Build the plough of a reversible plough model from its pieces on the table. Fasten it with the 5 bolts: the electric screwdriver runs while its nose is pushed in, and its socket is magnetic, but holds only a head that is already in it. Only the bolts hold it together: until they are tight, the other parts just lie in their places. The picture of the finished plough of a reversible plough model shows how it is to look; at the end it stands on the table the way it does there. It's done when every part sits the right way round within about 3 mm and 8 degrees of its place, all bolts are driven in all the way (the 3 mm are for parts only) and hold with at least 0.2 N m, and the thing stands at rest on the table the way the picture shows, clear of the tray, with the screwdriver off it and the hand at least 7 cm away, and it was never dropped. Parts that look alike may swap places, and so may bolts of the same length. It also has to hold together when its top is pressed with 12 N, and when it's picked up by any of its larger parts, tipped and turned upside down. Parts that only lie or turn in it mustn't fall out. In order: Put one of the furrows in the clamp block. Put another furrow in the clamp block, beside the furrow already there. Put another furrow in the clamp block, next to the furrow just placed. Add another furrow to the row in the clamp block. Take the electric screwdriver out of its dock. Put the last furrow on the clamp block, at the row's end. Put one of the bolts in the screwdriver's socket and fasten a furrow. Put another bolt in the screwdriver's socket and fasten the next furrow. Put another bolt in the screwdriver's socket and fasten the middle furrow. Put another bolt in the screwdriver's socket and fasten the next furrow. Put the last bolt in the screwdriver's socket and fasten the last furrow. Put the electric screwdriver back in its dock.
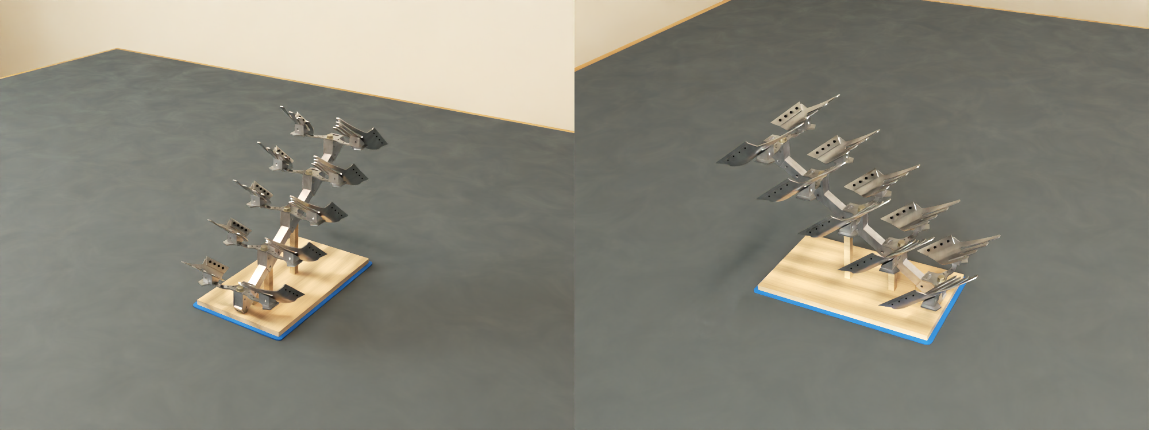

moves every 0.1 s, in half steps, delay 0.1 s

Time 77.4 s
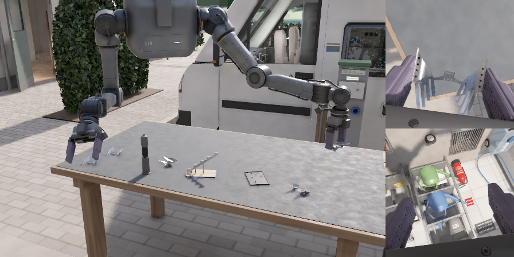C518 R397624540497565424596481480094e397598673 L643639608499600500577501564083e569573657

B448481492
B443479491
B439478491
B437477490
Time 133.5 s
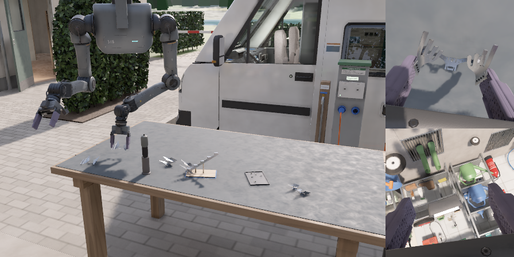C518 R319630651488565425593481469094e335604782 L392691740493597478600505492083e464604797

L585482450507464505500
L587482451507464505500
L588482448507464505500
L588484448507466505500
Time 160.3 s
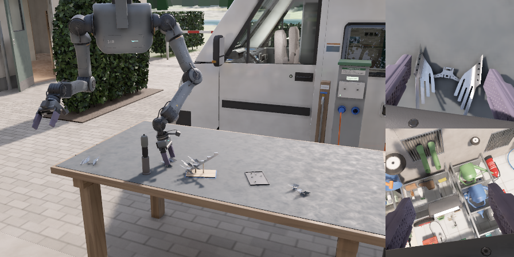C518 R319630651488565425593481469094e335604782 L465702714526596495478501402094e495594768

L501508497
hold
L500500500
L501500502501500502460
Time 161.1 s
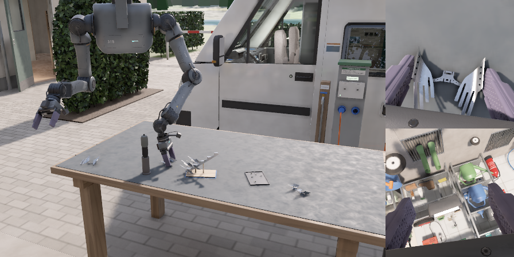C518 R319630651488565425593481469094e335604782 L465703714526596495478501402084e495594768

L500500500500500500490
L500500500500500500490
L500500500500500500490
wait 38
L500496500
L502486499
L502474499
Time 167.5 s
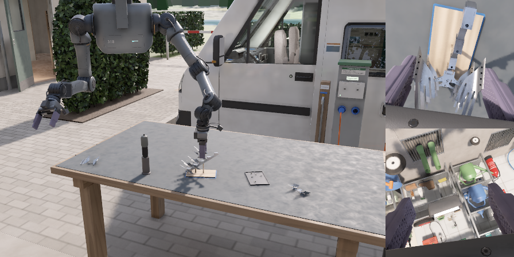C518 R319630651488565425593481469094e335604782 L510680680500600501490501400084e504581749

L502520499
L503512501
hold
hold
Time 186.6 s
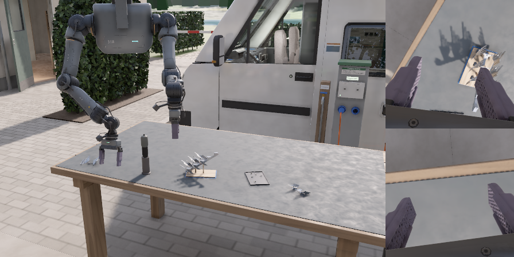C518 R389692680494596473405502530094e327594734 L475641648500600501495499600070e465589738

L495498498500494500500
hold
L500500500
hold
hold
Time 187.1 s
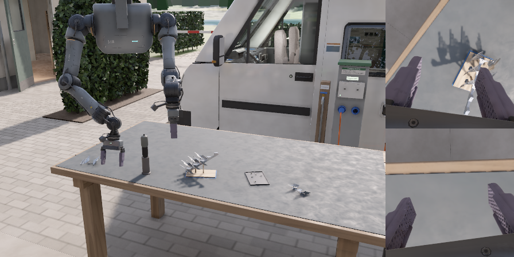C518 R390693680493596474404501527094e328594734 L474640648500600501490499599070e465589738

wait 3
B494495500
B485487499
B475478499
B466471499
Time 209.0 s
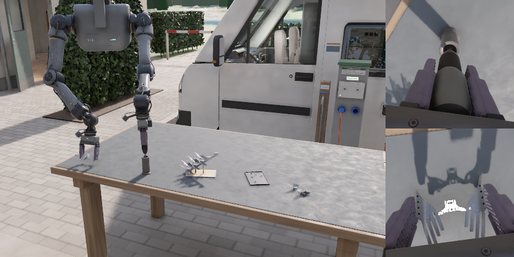C518 R349697715492596474405501533083e292594770 L433661683501600500491500600038e426587772

R512476523504508495500 L503440501
R520468533506510494500 L501438502
R525458543508514494500 L500436500
R533450553510518493500 L499440498
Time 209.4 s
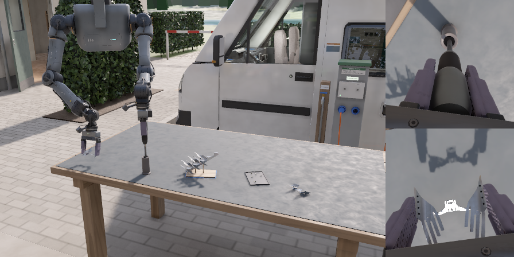C518 R352690721493597478408502539083e288596776 L433647684500600501491499600038e425589774

R540446562512520493500 L498452496
R545446567512520493500 L498468496
R547446570512522493500 L501476497
R545448571512522493500 L501482497
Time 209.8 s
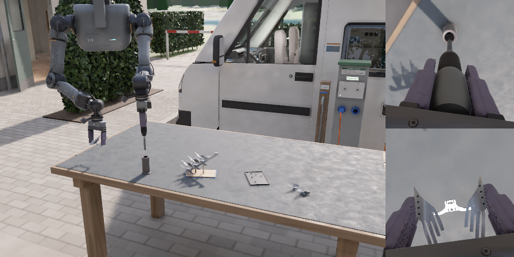C518 R360678735496599487415504552083e292602789 L433638684500600501491499600038e425589773

R543450572513520495500
R538458566512518496500
R532468555510516497500
R523476542508512498500 L500498500
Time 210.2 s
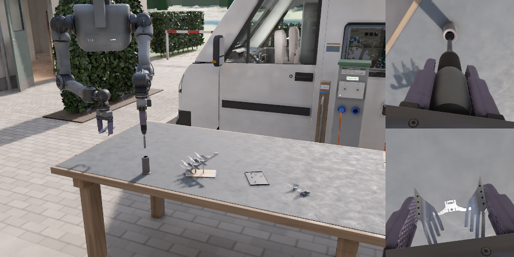C518 R369668750499600497424502565083e300604804 L433636683500600501491499600038e425588773

R515484528504506498500
R508492516502504499500
hold
hold
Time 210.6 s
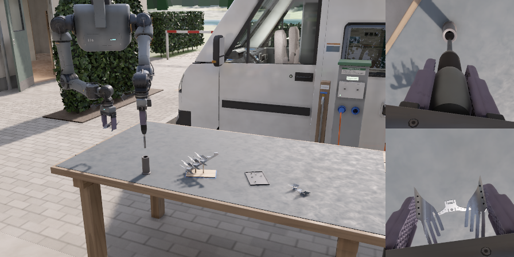C518 R372665756500600500427500569083e302604808 L433636683500600501491499600038e425588773

hold
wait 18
B501500501
B503498504
R502498499 B505495509
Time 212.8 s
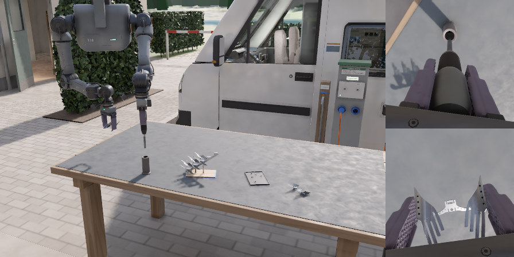C518 R372665755500600500427500568083e302604807 L433636683500600501491499600038e425588773

B509492514
B512490519
B515487524
B518484529
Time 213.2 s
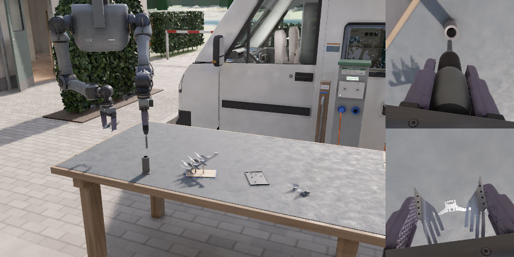C518 R372665752500600500425500566083e300604801 L436636683500600501487499599038e425588772

B522482534
B525480539
B527478543
B530476547
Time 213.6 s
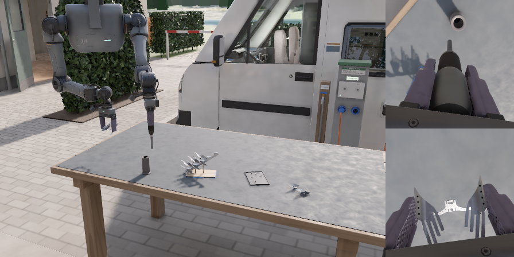C518 R373665742500600500417500556083e296604780 L445636681500600501475499597038e423588768

B533474551
B535472555
B538470559
B540469562
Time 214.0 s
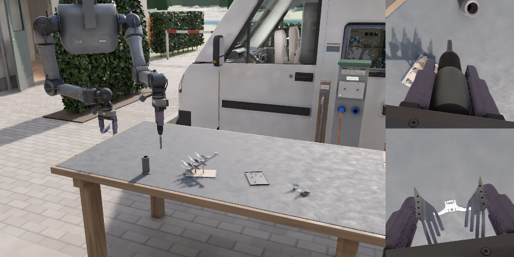C518 R377665730500600500409500542083e294604753 L458636681500600501460499592038e422588763

B543467566
B545466569
B547464572
B548463574
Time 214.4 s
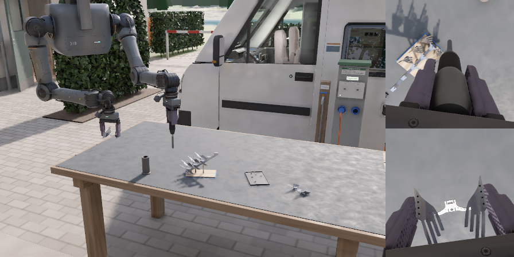C518 R383665716500600500403500525083e297604728 L472636683500600501444499583038e421588757

B549462576
B551461579
B553460581
B554460582
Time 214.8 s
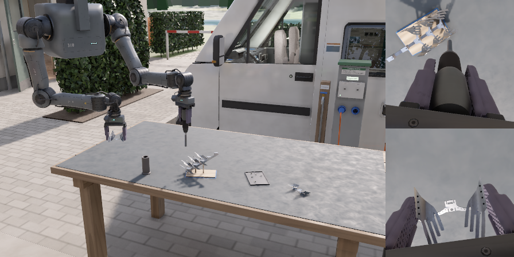C518 R397665699500600500400500498083e313604683 L491636690499600500424499565038e423588748

B555459583
B555459584
B555459585
B556458585
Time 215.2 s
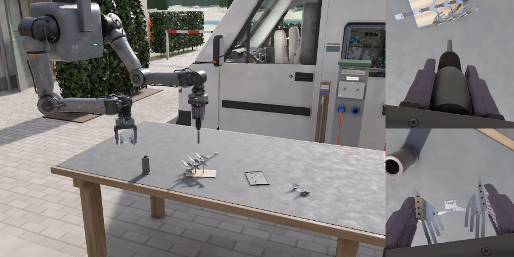C518 R414665686500600500404500473083e337604650 L507636702499600500410499544038e427588740

B556458584
B556458585
B555459584
B554459583
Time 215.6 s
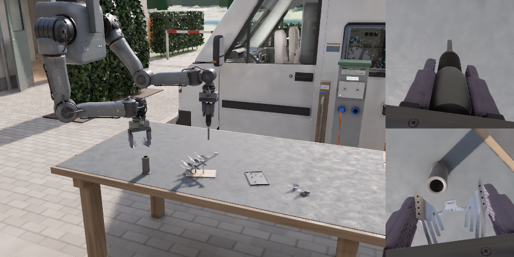C518 R431665679500600500412500452083e361604629 L519636715499600500402499522038e431588735

B553460582
B552461581
B551461578
B550462576
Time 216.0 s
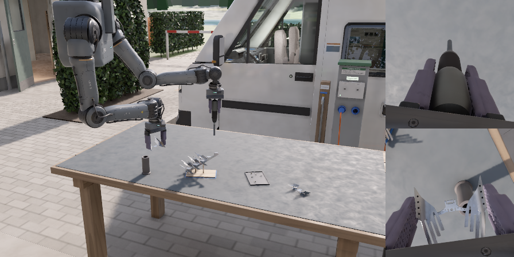C518 R454665676500600500430500429083e405604606 L528636736499600500400499494038e439588729

B549463574
B547464572
B544466569
B542467566
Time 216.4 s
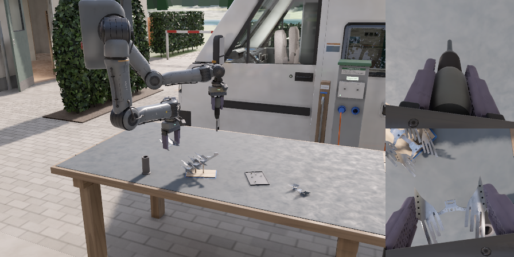C518 R471665678500600500445500416083e432604600 L531636751499600500403499474038e444588727

B540469562
B538470558
B535472555
R500500500 B533474551
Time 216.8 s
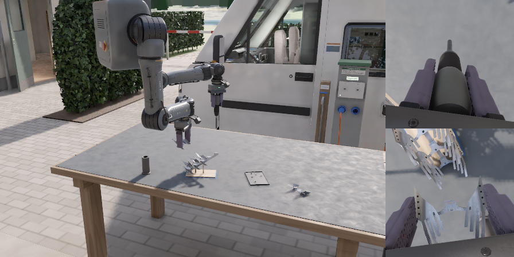C518 R488665683500600500464500407083e469604599 L531636768499600500411499454038e452588726

B530476547
B527478543
B524480538
B521482533
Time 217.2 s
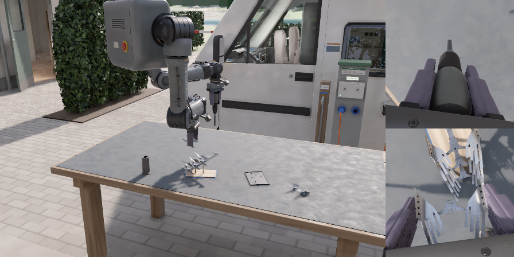C518 R498665689500600500478500402083e490604603 L529636778499600500419499442038e456588726

B518485529
B515488524
B512490519
B509493514
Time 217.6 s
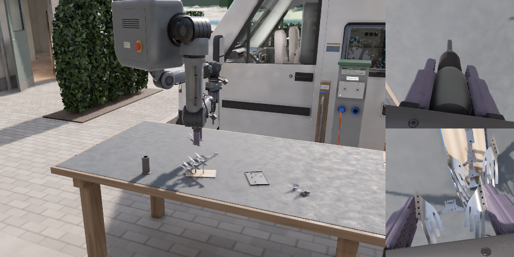C518 R504665693500600500486500401083e502604606 L527636785499600500424499435038e459588726

B504497509
hold
hold
hold
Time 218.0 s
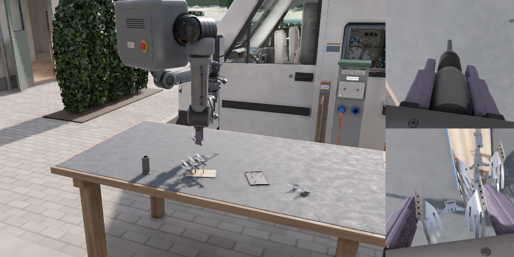C518 R504665694500600500488500401083e504604607 L525636786499600500425499433038e458588726

hold
hold
hold
hold
hold
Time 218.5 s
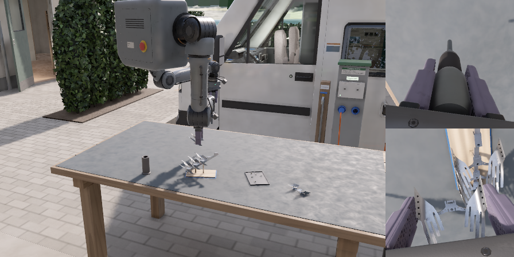C518 R504665694500600500488500401083e504604607 L526636786499600500425499433038e458588726

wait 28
R504500498
R511502492
R521506480
R530512468
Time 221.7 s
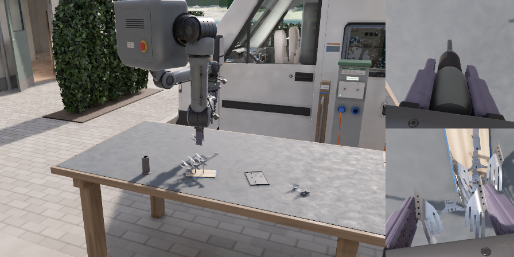C518 R507666692500600500488500401083e504604605 L526636786499600500425499433038e458588726

R537518460500498500500
R542524455
R536526458
R527528465
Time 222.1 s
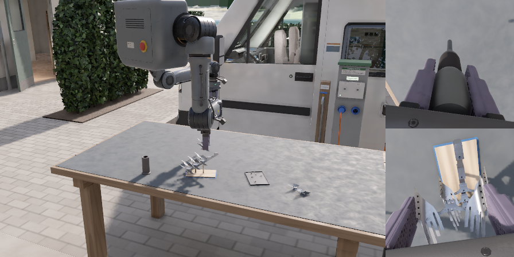C518 R515671683500600500489500401083e506604597 L526636786499600500425499433038e458588726

R517530477
R510532490
R505528497500498500500
R500518500
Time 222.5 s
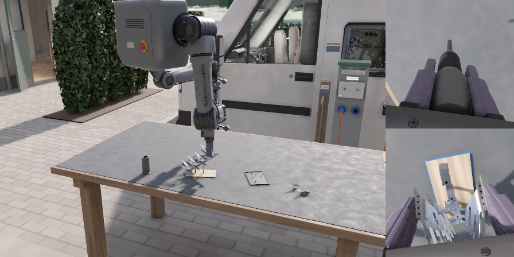C518 R518677679500600500490500401083e512604595 L526636786499600500425499433038e458588726

R500508500
R501502502
hold
hold
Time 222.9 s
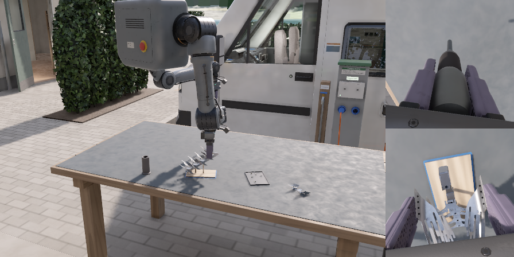C518 R518679679500600500490500400083e513604595 L526636786499600500425499433038e458588726

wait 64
R502502499
R504504500
R506504499499500498500
R504504500498500496500
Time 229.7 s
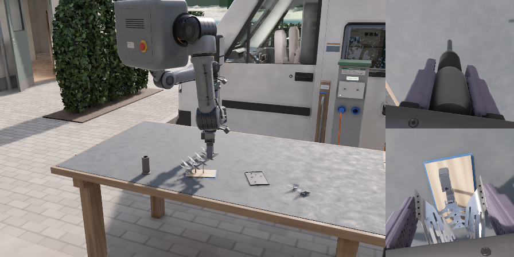C518 R519679679501600500490500400083e514604595 L526636786499600500425499433038e458588726

R503504501499500494500
R503504501500500491500
R504504503499500489500
R502504504500500491500
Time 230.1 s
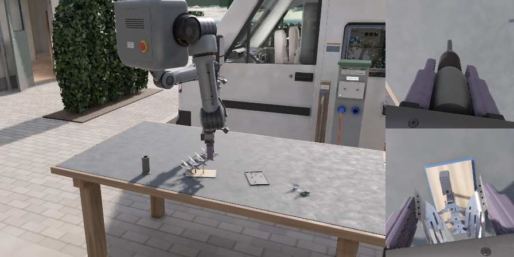C518 R519680679506600499490500400083e517603595 L526636786499600500425499433038e458588726

R503504501499500494500
hold
R501506497
R500506496
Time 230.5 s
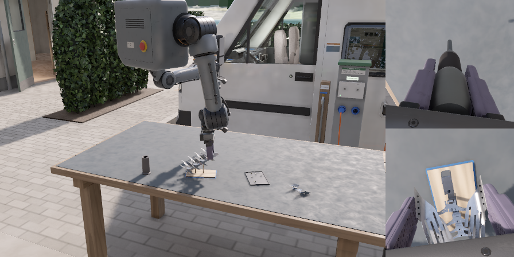C518 R519680680509600499490500400083e521603596 L526636786499600500425499433038e458588726

hold
R501506493
R500506491
R499506489
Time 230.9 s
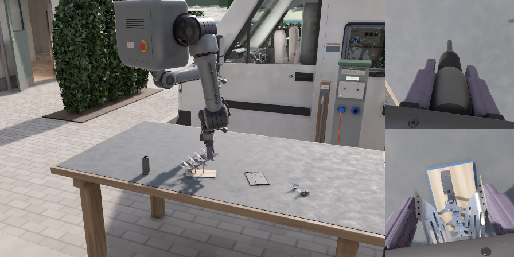C518 R519680679509600499490500401083e521602595 L526636786499600500425499433038e458588726

R499506489
R502506490
R502504495
R502506499499500503500
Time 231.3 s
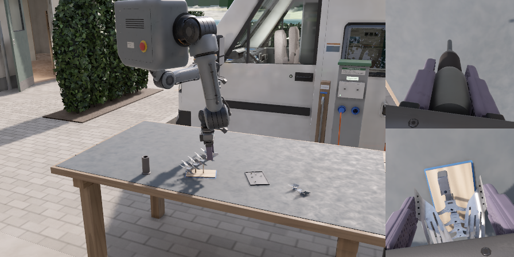C518 R519680679510600499490500401083e521602594 L526636786499600500425499433038e458588726

R501506502500500504500
R499506503500500504500
R499506503500500504500
R496506502
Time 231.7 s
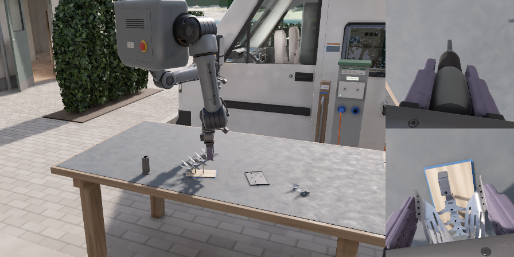C518 R519681679506600499490500401083e518603595 L526636786499600500425499433038e458588726

R496506500499500503500
R493506499
R493506499500500504500
R494506497502500508500
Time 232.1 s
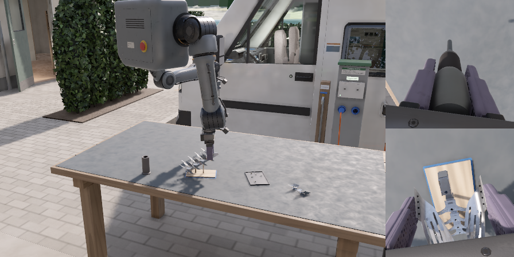C518 R519681679504600499490499401083e517603595 L526636786499600500425499433038e458588726

R496506500502500508500
R497504504501500506500
R500504504
R505502502
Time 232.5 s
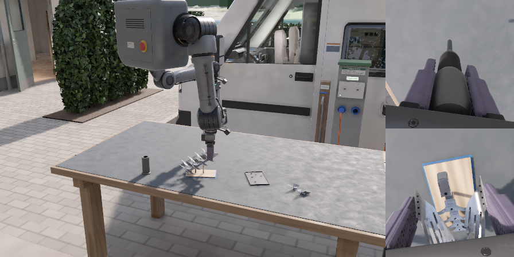C518 R519681679500600500490500401083e514604595 L526636786499600500425499433038e458588726

hold
R501502502500500500500
hold
hold
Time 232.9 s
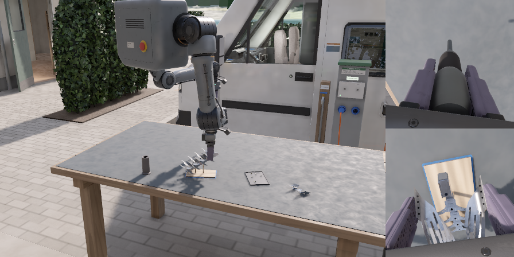C518 R519681679499600500490500401083e514604595 L526636786499600500425499433038e458588726

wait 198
R501502502500500500514
hold
hold
hold
hold
hold
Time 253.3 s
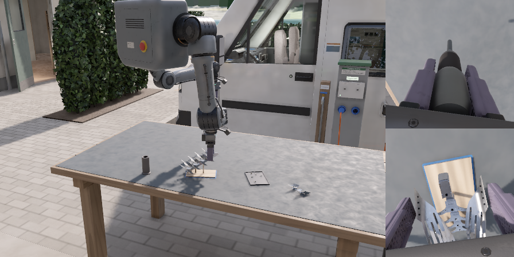C518 R519681679499600500490500401094e514604596 L526636786499600500425499433038e458588726

R500496500
R498488501
R497480499
R500470500
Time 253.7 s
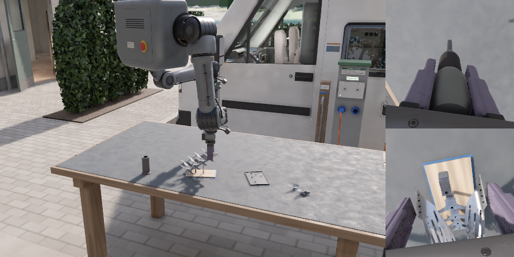C518 R519679679500600500490500401094e513604595 L526636786499600500425499433038e458588726

R503466501
R507474501500504500500
R512486493499510498500
R528490485501520497500
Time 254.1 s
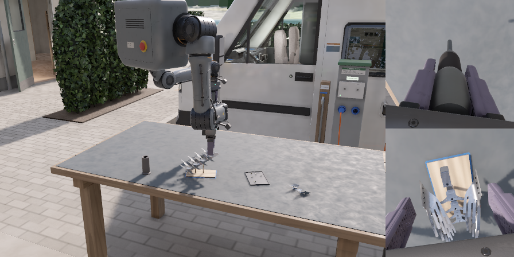C518 R520673678500600500486500401094e508604595 L526636786499600500425499433038e458588726

R542492477501532497500
R563496469502546495500
R578498463503556494500
R588500457504562495500
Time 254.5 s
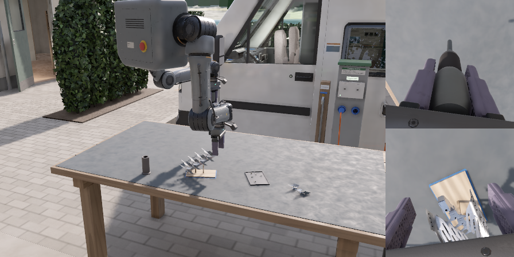C518 R533672672503600501455502411094e507603589 L526636786499600500425499433038e458588726

R593502457504566495500
R593506457506568494500
R595510458508568494500
R595516456508566494500
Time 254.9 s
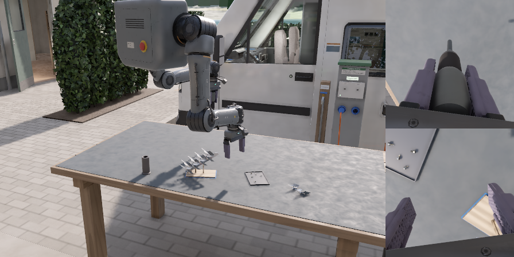C518 R554673662508600503417508445094e506603586 L526636786499600500425499433038e458588726

R594520454509566495500
R590522452509568495500
R589522450509568495500
R588522453512566496500e501504522
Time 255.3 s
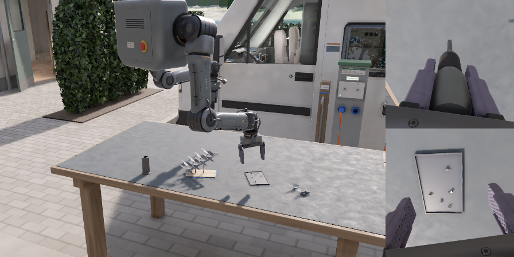C518 R574678651512599504401513495094e507603587 L526636786499600500425499433038e458588726

R588524457512566496500
R587528460512568496500
R587528460514566497500
R588526457514566497500
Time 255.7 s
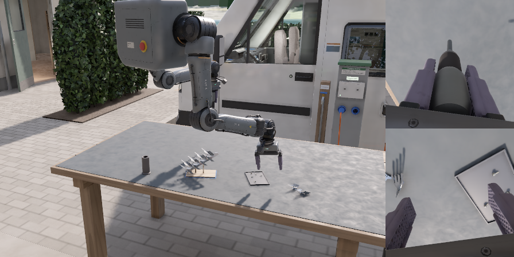C518 R591684643516598506409513540094e508604592 L526636786499600500425499433038e458588726

R590528456514566497500
R587528458517562498500
R580526464515558499500
R566522471512550498500
